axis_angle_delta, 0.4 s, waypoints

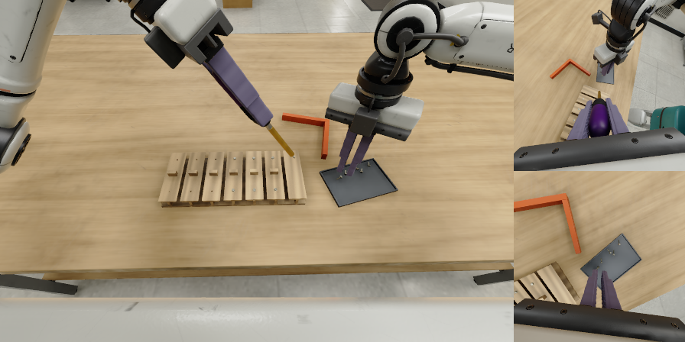R 408 -193 53, -8 -6 -99, -54 -84 9, 10. L 405 1 204, 0 -55 -84, -85 -44 29, 31. Base. Camera 143 0 415, 58 0 -82, 0 -100 0

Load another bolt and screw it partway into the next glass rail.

right position: -0.4 0.9 0.3; rotation: 0.19 -0.08 -0.98 28.4; gripper: 1.0
left position: 0.0 0.0 0.1; gripper: 0.0
base: 0.0 0.0 0.0
